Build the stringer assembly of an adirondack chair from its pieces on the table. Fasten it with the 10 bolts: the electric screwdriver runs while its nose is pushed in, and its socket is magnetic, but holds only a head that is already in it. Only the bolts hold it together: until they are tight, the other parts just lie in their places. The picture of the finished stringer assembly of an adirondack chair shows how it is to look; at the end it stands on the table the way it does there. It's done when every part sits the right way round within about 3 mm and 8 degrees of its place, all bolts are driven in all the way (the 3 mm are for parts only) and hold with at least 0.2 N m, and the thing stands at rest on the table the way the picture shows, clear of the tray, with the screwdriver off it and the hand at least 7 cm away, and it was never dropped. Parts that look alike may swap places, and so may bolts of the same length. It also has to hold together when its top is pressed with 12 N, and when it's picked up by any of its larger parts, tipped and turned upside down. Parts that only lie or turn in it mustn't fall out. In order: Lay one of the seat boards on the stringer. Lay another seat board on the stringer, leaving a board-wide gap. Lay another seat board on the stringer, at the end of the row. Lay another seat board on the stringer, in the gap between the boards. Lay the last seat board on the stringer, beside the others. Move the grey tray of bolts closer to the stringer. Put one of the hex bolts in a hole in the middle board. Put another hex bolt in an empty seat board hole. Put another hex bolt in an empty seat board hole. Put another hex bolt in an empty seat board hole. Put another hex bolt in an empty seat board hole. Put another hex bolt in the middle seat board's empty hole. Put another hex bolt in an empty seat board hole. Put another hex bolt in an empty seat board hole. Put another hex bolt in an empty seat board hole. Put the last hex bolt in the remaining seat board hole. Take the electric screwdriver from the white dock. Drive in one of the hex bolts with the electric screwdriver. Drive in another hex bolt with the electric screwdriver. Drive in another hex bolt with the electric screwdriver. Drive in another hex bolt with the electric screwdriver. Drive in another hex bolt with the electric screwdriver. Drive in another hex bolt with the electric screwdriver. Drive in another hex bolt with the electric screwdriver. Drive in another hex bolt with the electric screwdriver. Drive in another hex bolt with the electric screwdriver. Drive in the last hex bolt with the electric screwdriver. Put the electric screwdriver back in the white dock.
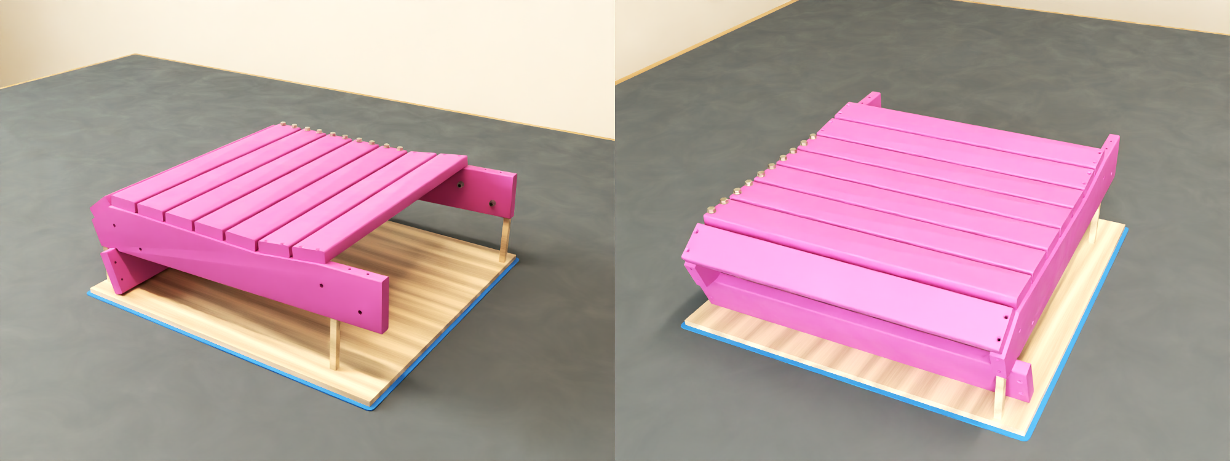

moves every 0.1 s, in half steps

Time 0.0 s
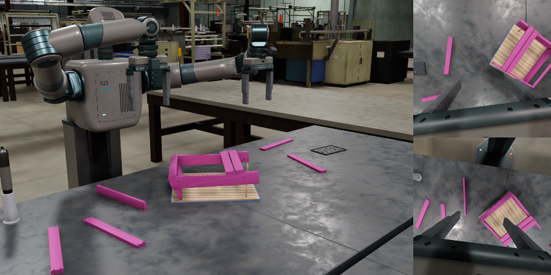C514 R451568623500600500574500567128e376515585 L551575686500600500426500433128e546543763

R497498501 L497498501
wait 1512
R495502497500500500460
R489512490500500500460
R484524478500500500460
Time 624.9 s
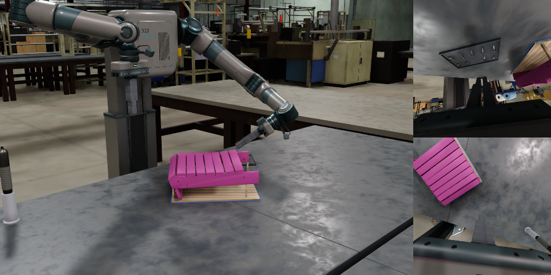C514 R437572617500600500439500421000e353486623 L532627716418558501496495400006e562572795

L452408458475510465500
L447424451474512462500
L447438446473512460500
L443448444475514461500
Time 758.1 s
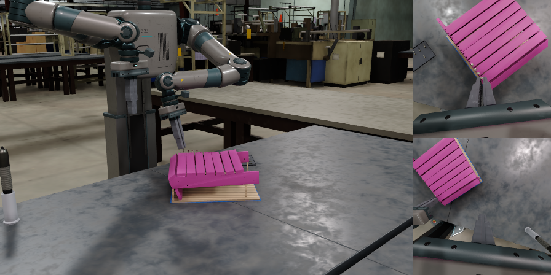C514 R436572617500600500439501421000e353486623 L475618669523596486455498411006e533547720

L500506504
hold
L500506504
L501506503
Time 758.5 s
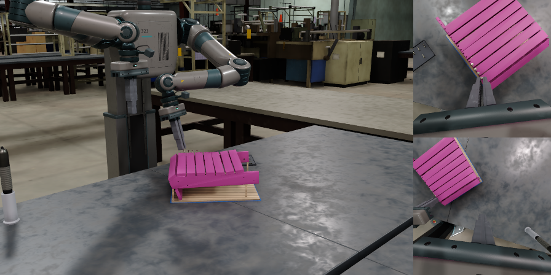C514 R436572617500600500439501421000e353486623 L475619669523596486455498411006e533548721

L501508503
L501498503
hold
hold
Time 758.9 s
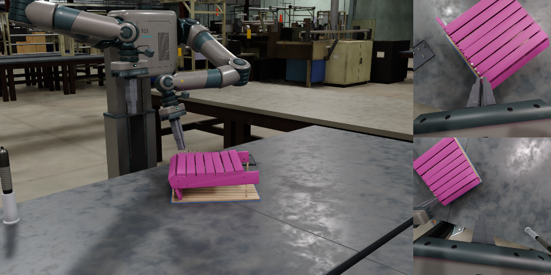C514 R436572617500600500439501421000e353486623 L475619669523596486455498411006e533548721

hold
hold
hold
hold
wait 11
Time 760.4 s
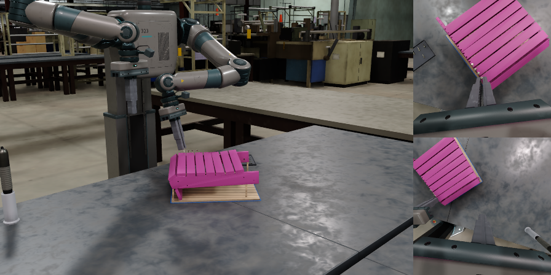C514 R436572617500600500439501421000e353486623 L475619669523596486455498411006e533548721

hold
hold
hold
hold
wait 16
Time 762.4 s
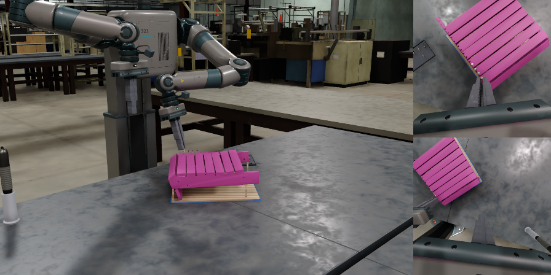C514 R436572617500600500439501421000e353486623 L475619669523596486455498411006e533548721

hold
hold
hold
hold
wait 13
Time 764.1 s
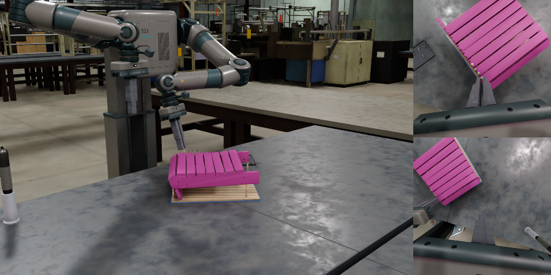C514 R436572617500600500439501421000e353486623 L475619669523596486455498411006e533548721

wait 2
L501496503
L501494503
hold
L500494500
L500498500
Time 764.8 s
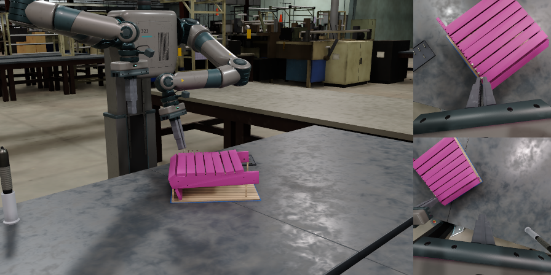C514 R436572617500600500439501421000e353486623 L475618669523596486455498411006e533547721

L500502500
L499504502
L498506504
L498506504
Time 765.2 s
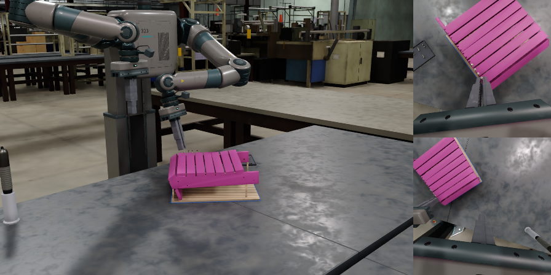C514 R436572617500600500439501421000e353486623 L475619669523596486455498411006e533548721

L498506504
L499506502
L499506502
L499506502
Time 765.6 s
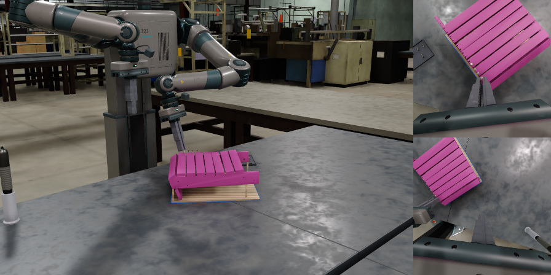C514 R436572617500600500439500421000e353486623 L475620669523596486455498411006e533548721

L499504502
hold
hold
hold
hold
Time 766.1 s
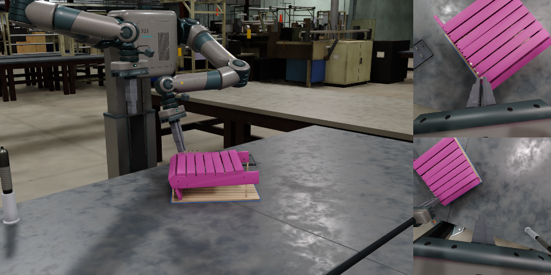C514 R436572617500600500439501421000e353486623 L475621669523596486455498411006e533549721

hold
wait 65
L499498502500500500514
L499498502500500500506
hold
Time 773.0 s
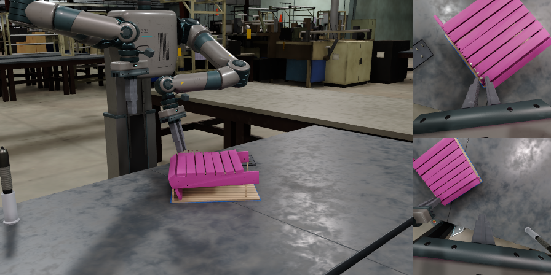C514 R436572617500600500439500421000e353486623 L475621669523596486455498411012e532549721

hold
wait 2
L500494504
L500482504
L505468507
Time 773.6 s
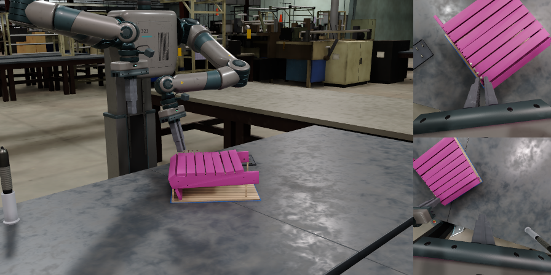C514 R436572617500600500439501421000e353486623 L475620669523596486455498411012e533549721

L512454515501498507500
L526450529501496516500
L544452547502492528500e587488562
L561458562503490538500
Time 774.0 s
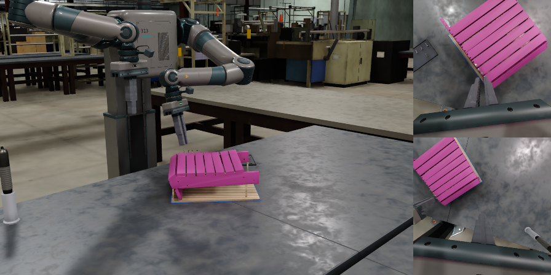C514 R436572617501600500439501421000e353486623 L478614672517598487457496410012e539547724

L569464575505490543500
L574470584505490547504
L575476587507488548500
L576484588508488551497
